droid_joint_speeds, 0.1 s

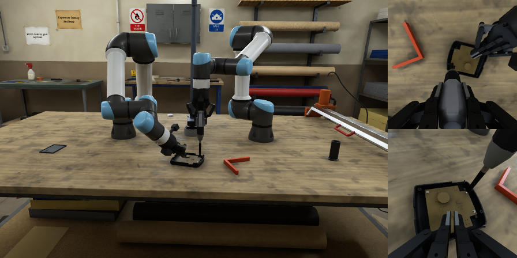R joints 14 30 103 102 53 29, 466 -26 815, -54 49 -68, 50 84 21, 5. L joints 30 4 108 113 90 30, 419 56 962, 1 0 -100, 0 -100 0, 31. Camera 1589 66 1260, -96 -3 -28, -4 100 1

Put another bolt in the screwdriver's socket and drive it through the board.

[0.00, 0.00, 0.00, 0.00, 0.00, 0.00, 0.91, 0.00, 0.01, 0.02, 0.03, 0.00, 0.00, 0.74]
